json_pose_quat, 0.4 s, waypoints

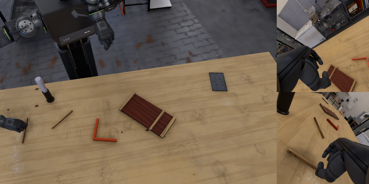R 306 -475 44, 4 8 -100, 48 87 9, 6, tips 15 26 91, 15 53 92, 5 36 62, -8 34 55, -18 33 50. L 410 37 509, 0 1 -100, -100 0 0, 11, tips 14 -23 90, 14 -56 92, 5 -36 62, -9 -34 55, -18 -33 50. Base. Camera 1072 -186 1200, -47 28 -84, 50 86 1
{"right": {"position": [0.306, -0.475, 0.044], "rotation": [0.009, 0.250, 0.967, 0.043], "gripper": 0.006, "thumb": [0.015, 0.026, 0.091], "index": [0.015, 0.053, 0.092], "middle": [0.005, 0.036, 0.062], "ring": [-0.008, 0.034, 0.055], "little": [-0.018, 0.033, 0.050]}, "left": {"position": [0.410, 0.037, 0.509], "rotation": [0.001, -0.708, 0.706, 0.002], "gripper": 0.011, "thumb": [0.014, -0.023, 0.090], "index": [0.014, -0.056, 0.092], "middle": [0.005, -0.036, 0.062], "ring": [-0.009, -0.034, 0.055], "little": [-0.018, -0.033, 0.050]}, "base": [0.000, 0.000, 0.000]}

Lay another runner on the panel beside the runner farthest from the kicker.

{"right": {"position": [0.304, -0.474, -0.001], "rotation": [0.005, 0.254, 0.966, 0.044], "thumb": [0.014, 0.026, 0.091], "index": [0.014, 0.052, 0.092]}, "left": {"index": [0.014, -0.056, 0.091], "middle": [0.005, -0.036, 0.063], "little": [-0.018, -0.032, 0.050]}}
